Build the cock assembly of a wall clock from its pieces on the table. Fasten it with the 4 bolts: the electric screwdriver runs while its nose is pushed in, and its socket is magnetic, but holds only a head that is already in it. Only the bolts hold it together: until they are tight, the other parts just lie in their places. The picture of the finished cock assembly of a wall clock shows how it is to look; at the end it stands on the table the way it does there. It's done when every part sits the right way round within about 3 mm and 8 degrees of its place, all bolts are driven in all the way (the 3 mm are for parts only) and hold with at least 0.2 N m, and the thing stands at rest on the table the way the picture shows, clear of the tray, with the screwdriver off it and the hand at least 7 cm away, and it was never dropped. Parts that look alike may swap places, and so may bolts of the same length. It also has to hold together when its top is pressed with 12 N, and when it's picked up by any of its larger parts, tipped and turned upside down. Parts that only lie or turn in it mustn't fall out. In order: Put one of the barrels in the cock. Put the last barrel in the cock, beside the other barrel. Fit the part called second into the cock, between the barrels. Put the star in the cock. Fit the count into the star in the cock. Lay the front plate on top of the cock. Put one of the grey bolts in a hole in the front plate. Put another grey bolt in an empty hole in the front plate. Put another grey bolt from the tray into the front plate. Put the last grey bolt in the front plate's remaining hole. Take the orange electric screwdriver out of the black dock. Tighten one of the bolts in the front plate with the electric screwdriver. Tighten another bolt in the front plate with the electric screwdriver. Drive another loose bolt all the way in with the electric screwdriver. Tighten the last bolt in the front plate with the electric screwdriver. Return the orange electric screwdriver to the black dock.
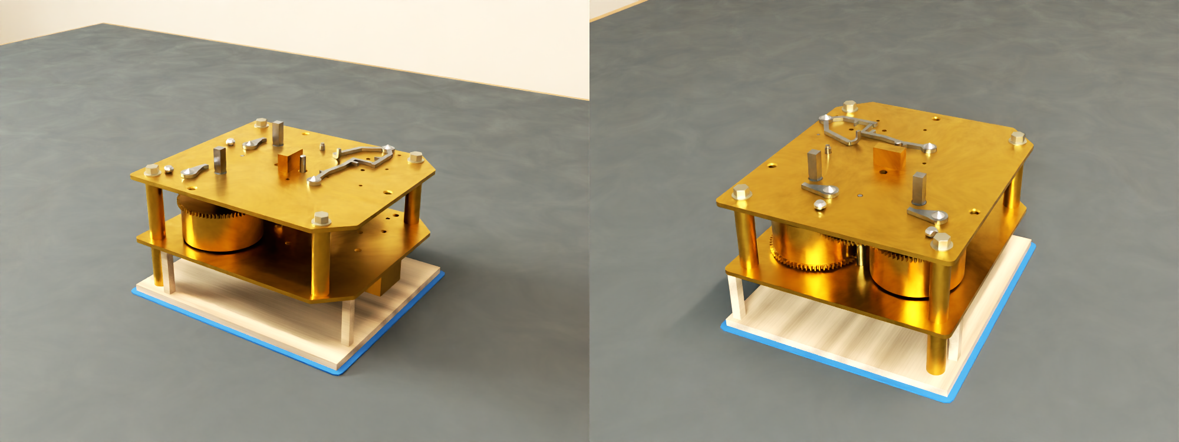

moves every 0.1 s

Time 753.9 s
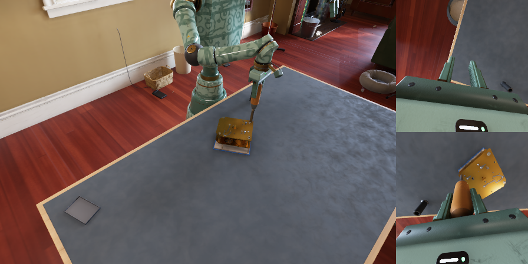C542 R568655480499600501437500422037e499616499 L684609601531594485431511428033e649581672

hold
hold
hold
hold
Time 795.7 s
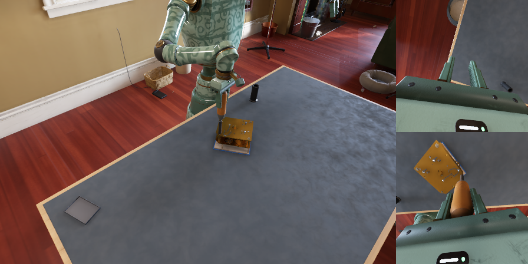C542 R528652458500600499437499422037e467612498 L684608601531594485431511428033e649581672

R500501499
hold
R501501500
R501502501
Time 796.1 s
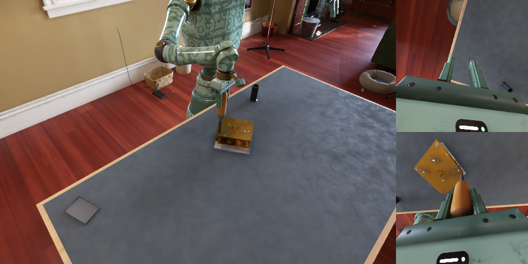C542 R528652458499600499437499422037e468612498 L684609601531594485431511428033e649581672

hold
R500502501
R500502500
R500503500
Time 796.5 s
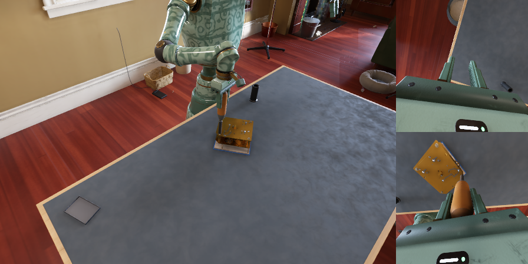C542 R528652458499600499437499422037e468612498 L684609601531594485431511428033e649581672

hold
R501504501
hold
R501504501
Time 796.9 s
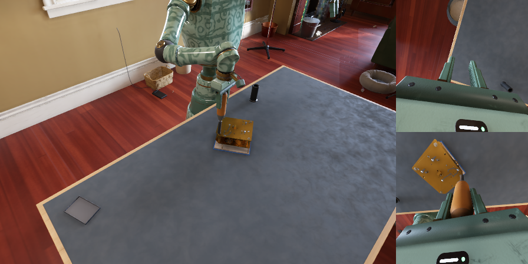C542 R528653458498600499437498422036e468612498 L684608601531594485431511428033e649581672

R501505500
R500504499
R499504498
R498505499
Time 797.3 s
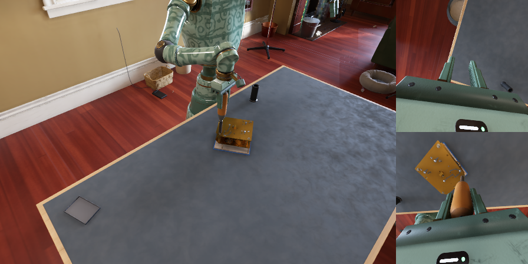C542 R529653458501600499437500422037e468613498 L684609601531594485431511428033e649581672

hold
R499504500
hold
R499504500
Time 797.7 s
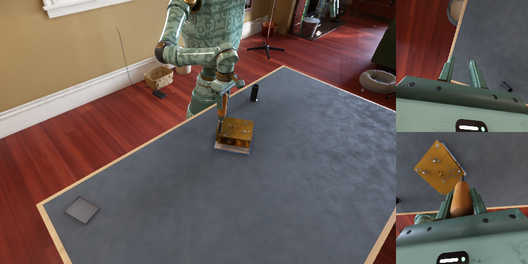C542 R529654458500600499437499422036e468613498 L684609601531594485431511428033e649581672

hold
R498504500
R498504500
R498505500
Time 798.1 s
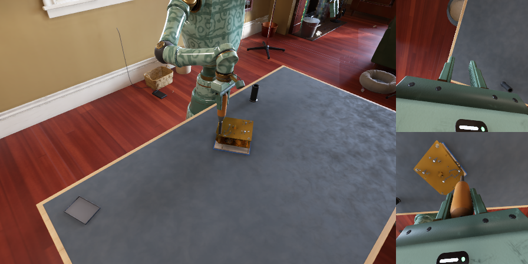C542 R528654458501600499437500422036e467613498 L684609601531594485431511428033e649581672

hold
hold
R498504500
R498505500
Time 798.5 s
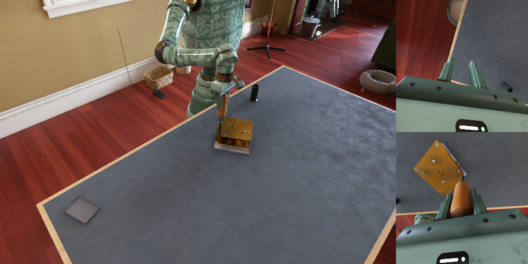C542 R528654458501600499437500422036e467613498 L684609601531594485431511428033e649581672

hold
hold
R498505500
hold
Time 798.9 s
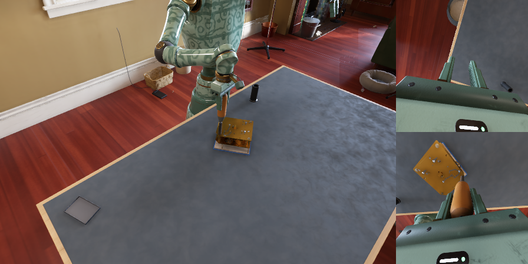C542 R528655458501600499437500422036e467614499 L684609601531594485431511428033e649581672

hold
hold
hold
hold
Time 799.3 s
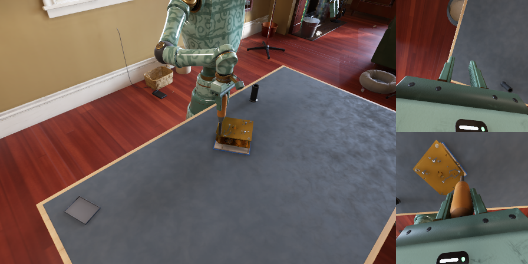C542 R528655458501600499437500422036e467614499 L684609601531594485431511428033e649581672

hold
hold
hold
hold
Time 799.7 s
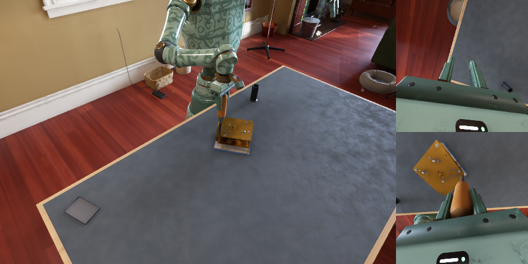C542 R528655458501600499437500422036e467614499 L684609601531594485431511428033e649581672

hold
hold
hold
hold
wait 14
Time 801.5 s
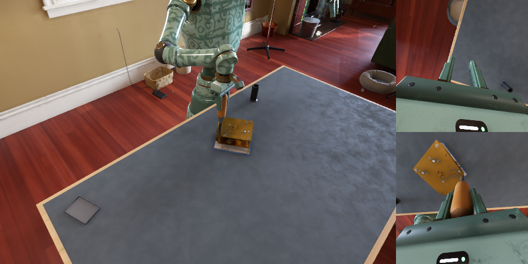C542 R528655458501600499437500422036e467614499 L684609601531594485431511428033e649581672

hold
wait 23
R498502499
R498495499
R498488500
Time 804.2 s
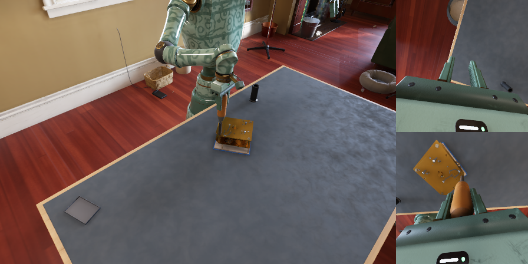C542 R528654458501600499437500422036e467613498 L684609601531594485431511428033e649581672

R498482501
R499477503
R504480511500500500500
R510486520
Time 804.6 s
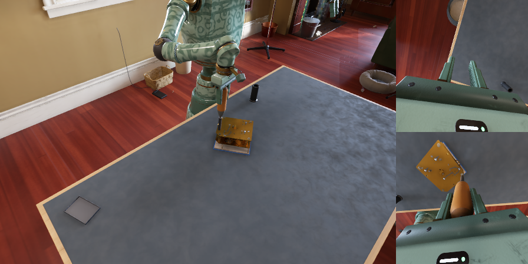C542 R528647460499600499437499422036e467609497 L684608601531594485431512428033e649581672

R516489531
R521490540
R524491545e510499498
R526492547
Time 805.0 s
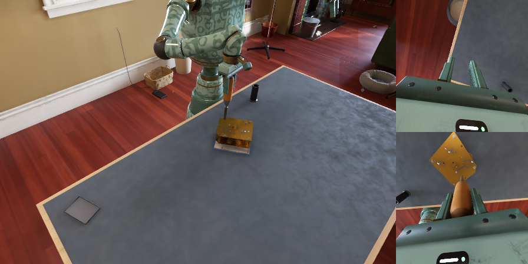C542 R537643475499600499437498422036e468607496 L684608601531594485431512428033e649581672

R527494546
R527495546
R527495546
R527495546
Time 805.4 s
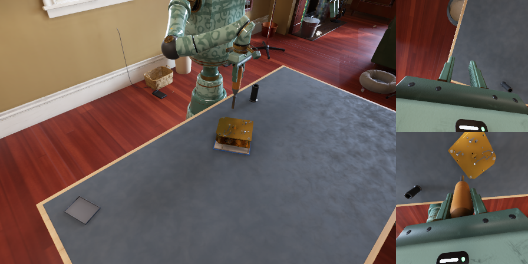C542 R548642494499600499437498422036e477606494 L684609601531594485431512428033e649581672

R527497546
R526500545
R525500546e537503503
R525500546
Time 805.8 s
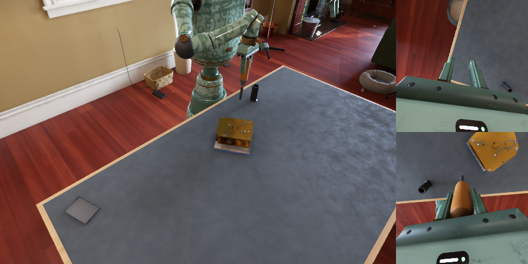C542 R560642513499600499437498422036e491606494 L684609601531594485431512428033e649581672

R525501546
R525500546
R525500547
R526501547
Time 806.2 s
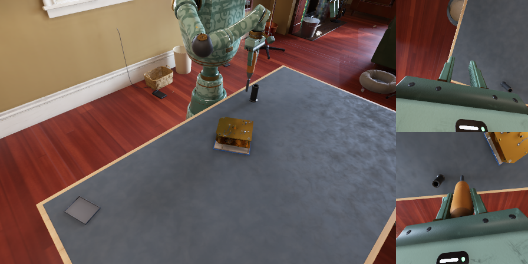C542 R571643533499600498437498422036e509605497 L684609601531594485431512428033e649581672

R527501546e544501520
R526501545
R524501542
R520502537500500500500
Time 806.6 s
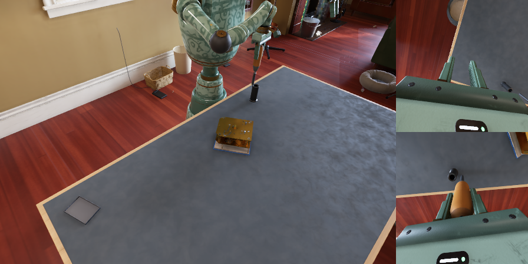C542 R582644551499600498437498422036e527605506 L684609601531594485431512428033e649581672

R514502527
R509501516e512505512
R504499507
R501499502
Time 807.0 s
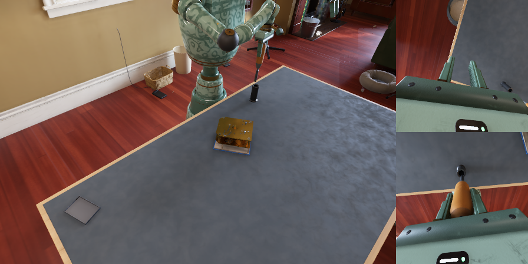C542 R587645559498600498437498422036e534606512 L684609601531594485431511428033e649581672

hold
hold
hold
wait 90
R500503499
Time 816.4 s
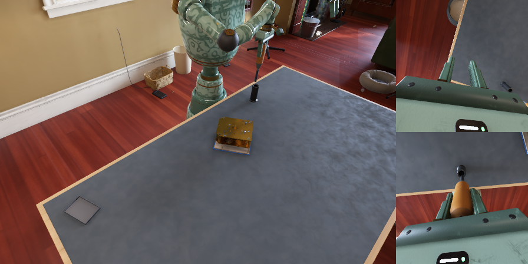C542 R587645559498600498437498422036e534606512 L684609601531594485431511428033e649581672

R502509497500500499500
R502514496
R502515497499500499500
R501517499
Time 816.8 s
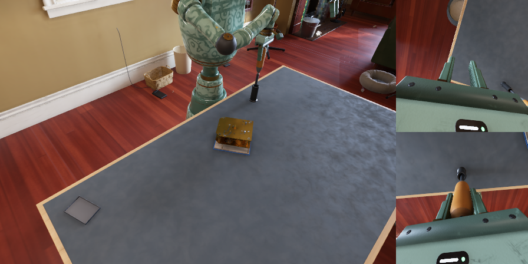C542 R588651558499600498437498422036e532611513 L684609601531594485431511428033e649581672

R500519501
R499523501
R499527501
R500530501e490528512
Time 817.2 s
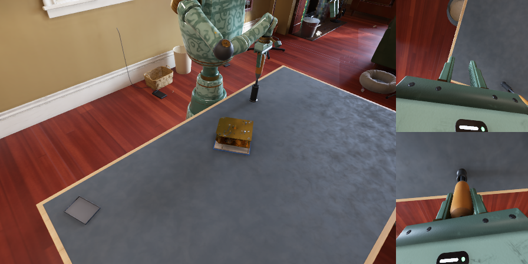C542 R588661558500600498437498422036e530619516 L684609601531594485431511428033e649581672

R500531501
R499525501
R499518500
R500512500
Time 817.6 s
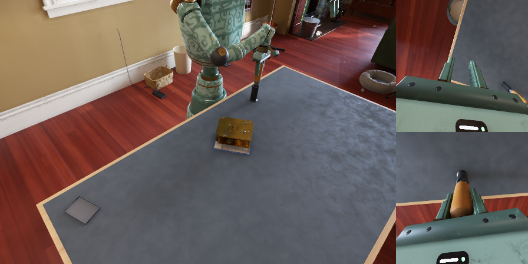C542 R588673558500600498437498422036e526628520 L684609601531594485431511428033e649581672

R500510501
R500506501
hold
hold
hold
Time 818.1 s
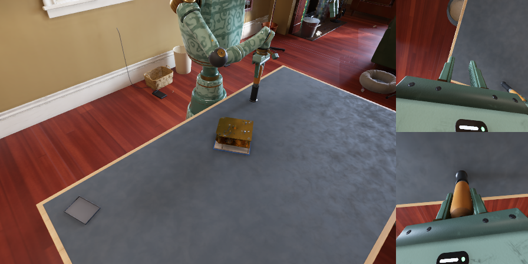C542 R588675558499600498437497422036e526630521 L684608601531594485431511428033e649581672

hold
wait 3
R501502501500500499517
hold
hold
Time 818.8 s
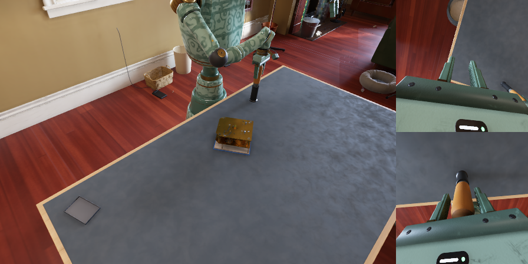C542 R588676558499600497437497422053e526630522 L684609601531594485431511428033e649581672

hold
R499497500
R499489500
R499479500
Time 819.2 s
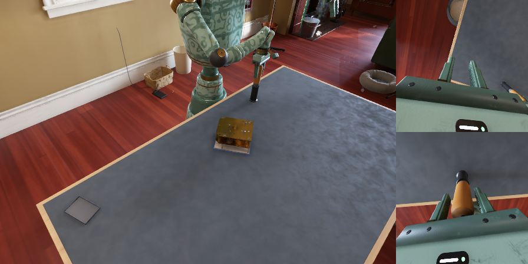C542 R588674558500600498437498422053e526629521 L684609601531594485431511428033e649581672

R499469500
R498463499
R499462500e510474488
R500466501
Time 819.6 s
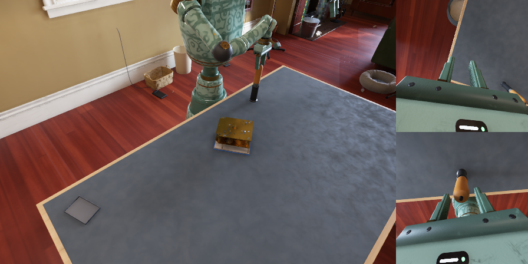C542 R588660558500600497437498422053e530619516 L684609601531594485431511428033e649581672

R500473502
R499482501
R499491501
R499497500
